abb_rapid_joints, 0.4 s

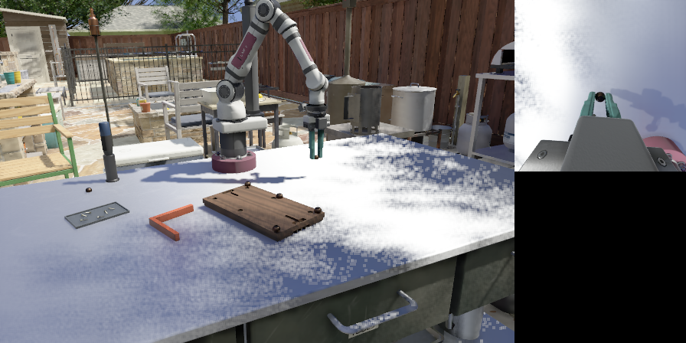R joints -40 26 123 -8 36 30, 249 210 79, -1 1 -100, -2 -100 -1, 19. Camera 1343 -471 444, -88 37 -31, 40 92 -3
MoveAbsJ [-39.7,25.8,123.5,-7.8,35.6,30.3], vmax, fine, tool0;
g_MoveTo 19.0;

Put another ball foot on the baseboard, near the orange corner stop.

MoveAbsJ [-23.3,27.8,119.5,-10.0,38.0,24.0], vmax, fine, tool0;
g_MoveTo 15.7;
